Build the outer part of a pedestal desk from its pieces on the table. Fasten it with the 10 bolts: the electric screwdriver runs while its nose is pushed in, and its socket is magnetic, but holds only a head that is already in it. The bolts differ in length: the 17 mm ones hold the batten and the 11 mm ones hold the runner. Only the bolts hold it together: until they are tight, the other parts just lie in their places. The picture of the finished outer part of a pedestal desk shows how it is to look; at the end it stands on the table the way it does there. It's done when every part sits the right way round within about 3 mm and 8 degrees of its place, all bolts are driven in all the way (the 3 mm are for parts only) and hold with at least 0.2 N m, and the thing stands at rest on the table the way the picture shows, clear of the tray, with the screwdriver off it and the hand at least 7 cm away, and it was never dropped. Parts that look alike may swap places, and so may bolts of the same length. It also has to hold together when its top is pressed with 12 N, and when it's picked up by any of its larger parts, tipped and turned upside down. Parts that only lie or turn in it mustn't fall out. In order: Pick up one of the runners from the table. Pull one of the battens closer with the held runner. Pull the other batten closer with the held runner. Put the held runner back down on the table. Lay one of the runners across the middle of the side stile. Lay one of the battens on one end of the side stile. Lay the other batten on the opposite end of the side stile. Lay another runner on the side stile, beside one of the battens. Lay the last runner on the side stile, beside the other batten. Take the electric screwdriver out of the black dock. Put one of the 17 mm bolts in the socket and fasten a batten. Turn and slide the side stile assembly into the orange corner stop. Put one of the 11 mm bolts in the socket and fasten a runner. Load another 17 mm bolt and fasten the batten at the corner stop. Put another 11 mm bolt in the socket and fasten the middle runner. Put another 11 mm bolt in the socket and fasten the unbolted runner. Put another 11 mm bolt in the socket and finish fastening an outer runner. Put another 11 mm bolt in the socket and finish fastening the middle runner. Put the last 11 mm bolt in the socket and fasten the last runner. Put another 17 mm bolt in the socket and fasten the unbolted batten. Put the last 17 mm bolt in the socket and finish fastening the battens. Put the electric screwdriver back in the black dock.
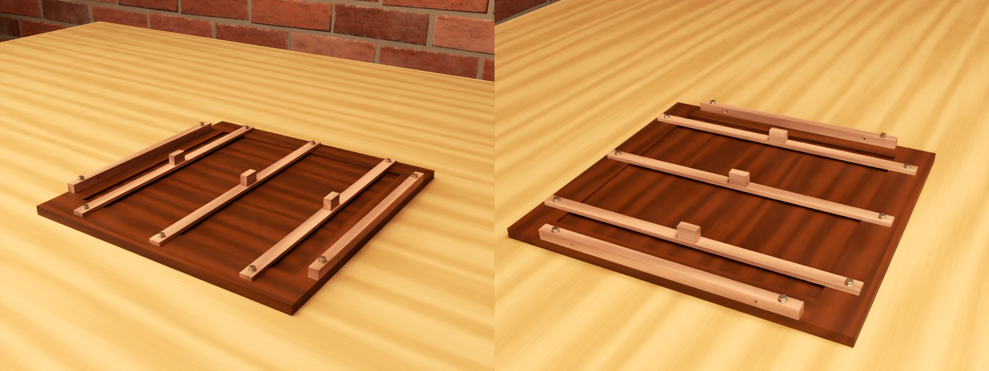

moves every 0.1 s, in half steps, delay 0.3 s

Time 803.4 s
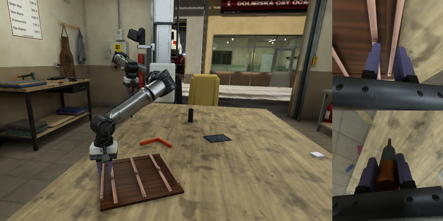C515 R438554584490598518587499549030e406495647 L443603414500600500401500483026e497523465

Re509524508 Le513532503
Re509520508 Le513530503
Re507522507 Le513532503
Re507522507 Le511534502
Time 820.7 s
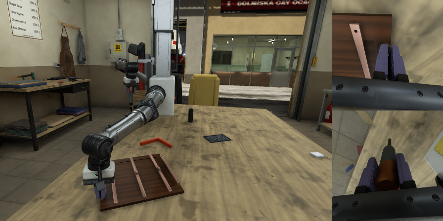C515 R439554584491598518587499549030e410508650 L446612390500600500402500483005e478555464

L500500500500444500500
L500500500500426500500
L500500500500412500500
L500500500500404500500
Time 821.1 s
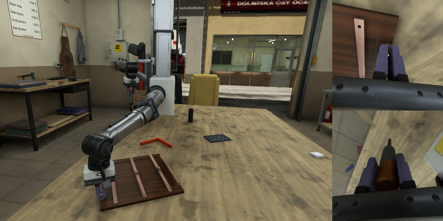C515 R439554584491598518587499549030e410508650 L446612390500600500410500457005e478554464

L500500500500404500500
L499500501500404500500
L499500501500402500500
L500498500500402500500
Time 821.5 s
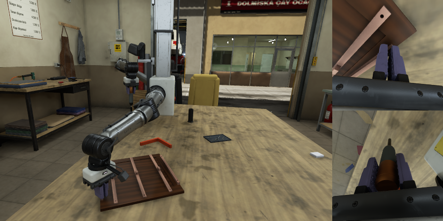C515 R439554584491598518587499549030e410508650 L446612390500600500454500411005e478554464

L500498500500402500500
L500498500500402500500
L499498499500402500500
L499498499500402500500
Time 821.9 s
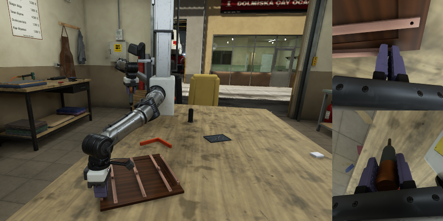C515 R439554584491598518587499549030e410508650 L446612390500600500522500403005e479554464

L500500500500402500500
L500500500500404500500
L500498500500404500500
L500498500500402500500
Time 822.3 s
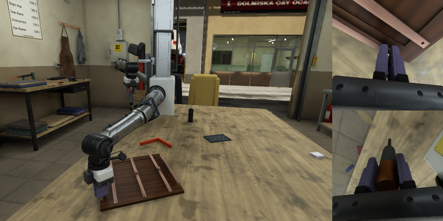C515 R439554584491598518587499549030e410508650 L446612390500600500580500440005e478554464

L500498500500402500500
L500498500500402500500
L500500500500402500500
L500500500500402500500
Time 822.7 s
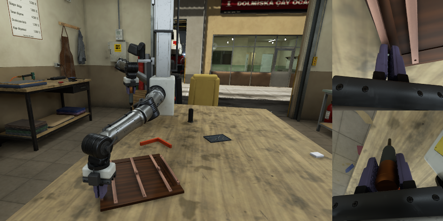C515 R439554584491598518587499549030e410508650 L446611390500600500600500505005e478553464

L500500500500402500500
L500500500500402500500
L501500501500404500500
L503500500500412500500
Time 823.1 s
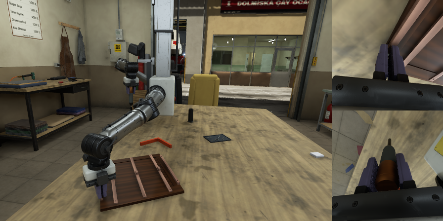C515 R438554584491598518587499549030e410508650 L446611390500600500573500568005e478553464

L503500500500426500500
L500500500500444500500
L500500500500460500500
L500500500500476500500
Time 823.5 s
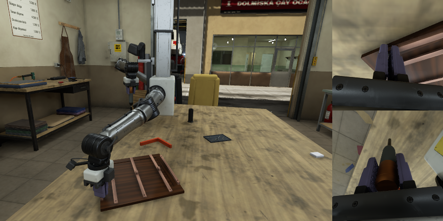C515 R438554584491598518587499549030e410508650 L446611390500600500520500598005e478553464

hold
hold
hold
hold
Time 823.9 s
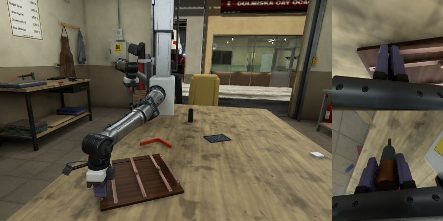C515 R439554584491598518587499549030e410508650 L446611390500600500500500600005e478553464

hold
hold
hold
hold
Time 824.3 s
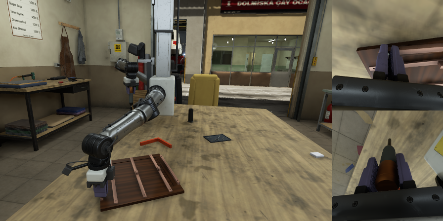C515 R439554584491598518587499549030e410508650 L446611390500600500500500600005e478553464

hold
hold
hold
hold
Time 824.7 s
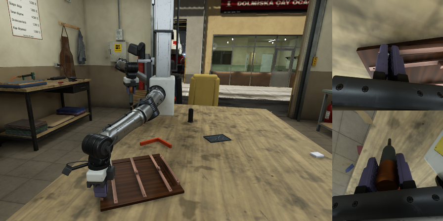C515 R439554584491598518587499549030e410508650 L446611390500600500500500600005e478553464

hold
hold
hold
hold
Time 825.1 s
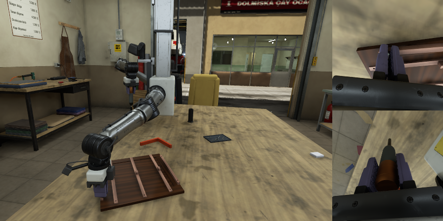C515 R439554584491598518587499549030e410508650 L446611390500600500500500600005e478553464

hold
hold
hold
hold
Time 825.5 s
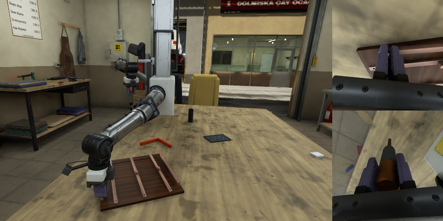C515 R439554584491598518587499549030e410508650 L446611390500600500500500600005e478553464

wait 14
L500500500500500500490
hold
hold
hold
L500500500500498500500
L500500500500488500500
L500500500500478500500
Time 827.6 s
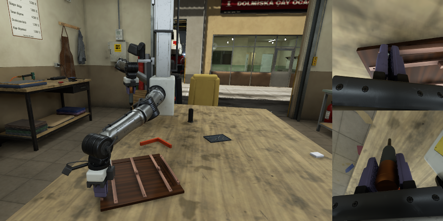C515 R439554584491598518587499549030e410508650 L446611390500600500500500600004e478553464

L500500500500468500500
L500500500500462500500
L500500500500460500500
L500500500500462500500
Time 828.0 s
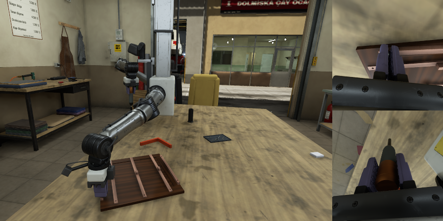C515 R439554584491598518587499549030e410508650 L446611390500600500490500600004e478553464

L499500499500462500500
L499500499500460500500
L499500499500460500500
L499500499500462500500e503508500
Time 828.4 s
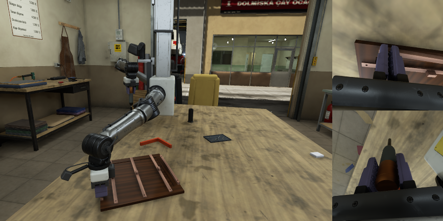C515 R439554584491598518587499549030e410508650 L446611390500600500464500593005e478553464

L499500499500470500500
L500500500500478500500
L500500500500488500500
hold
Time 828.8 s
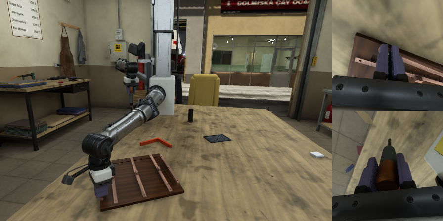C515 R439554584491598518587499549030e411509651 L446611390500600500439500579004e478554464

L500500500500500500500
hold
hold
hold
